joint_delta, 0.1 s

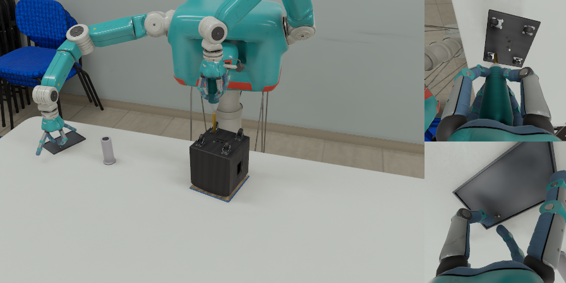R joints 19 81 -40 78 -93 65 105, 362 -620 786, 0 0 -100, 28 96 0, 11, tips 0 -12 111, 96 0 109, 0 12 111, -96 0 109. L joints 144 23 -128 94 -23 54 91, 400 18 1078, -1 0 -100, 79 61 0, 26, tips 0 20 122, 20 0 122, 0 -20 122, -21 0 122. Torso joints 459. Base. Camera 1589 264 1693, -82 -17 -55, -20 98 -1

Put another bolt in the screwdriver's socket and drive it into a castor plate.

R500500500500500500500501t500500500i501500499m500500500r501500501 L504503500509500495503485t500470479i459503464m502540468r541503465 B500500500
